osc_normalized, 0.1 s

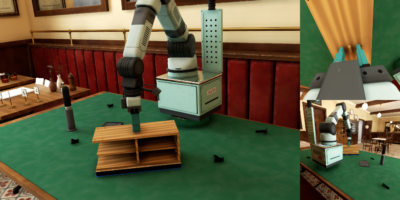R 462 87 152, 0 0 -100, -70 -72 0, 36. Camera 1178 846 573, -69 -66 -30, -67 74 -8

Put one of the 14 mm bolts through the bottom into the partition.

[0.000, -0.004, 0.034, 0.000, 0.000, 0.000, 0.23]
